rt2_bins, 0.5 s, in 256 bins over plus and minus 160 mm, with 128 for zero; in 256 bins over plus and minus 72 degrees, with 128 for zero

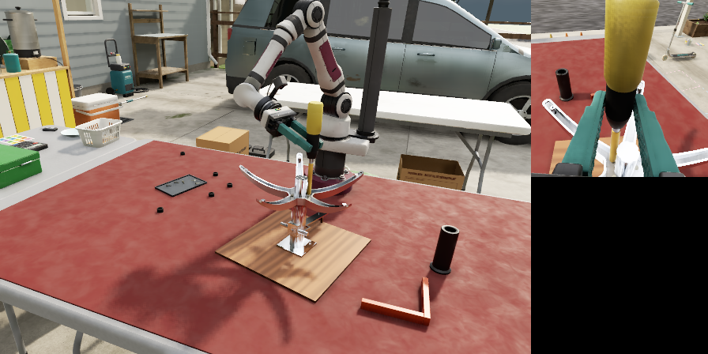R 400 27 277, 40 86 -32, 91 -42 0, 29. Camera 1217 218 557, -86 -32 -40, -36 93 3

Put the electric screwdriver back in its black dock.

0 128 132 170 128 127 129 255
